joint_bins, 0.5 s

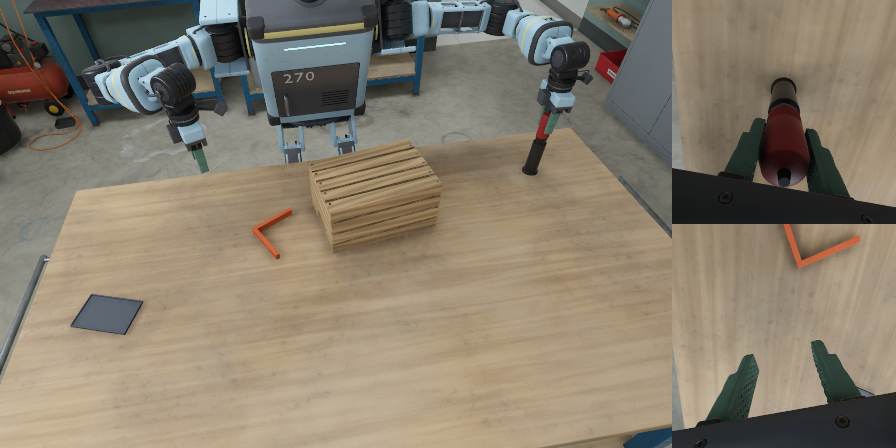R joints 108 65 -68 117 95 -105 -59, 430 -331 266, -1 0 -100, 94 35 -1, 52. L joints 142 100 -116 93 86 -91 79, 340 646 172, 1 0 -100, 100 -8 1, 37. Torso joints 427. Base. Camera 1332 -90 931, -68 7 -73, 14 99 -4

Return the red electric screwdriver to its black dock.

128 128 128 128 128 128 128 121 127 127 127 127 128 130 128 139 128 128 128 128
